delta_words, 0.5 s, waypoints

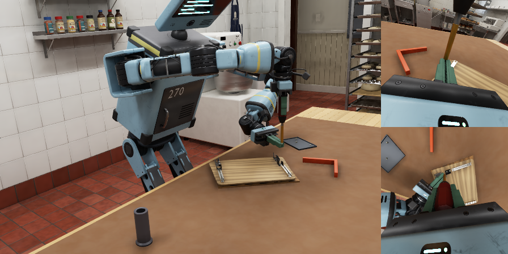R 333 359 1348, 1 100 0, -5 0 -100, 30. L 328 499 1358, 47 16 -87, -88 0 -48, 2. Base. Camera 1352, -2 29 96, 100 6 0

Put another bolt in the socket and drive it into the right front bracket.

R up 1 ccw 6 close 30 L up 1 tipaway 0 close 2 B500500500
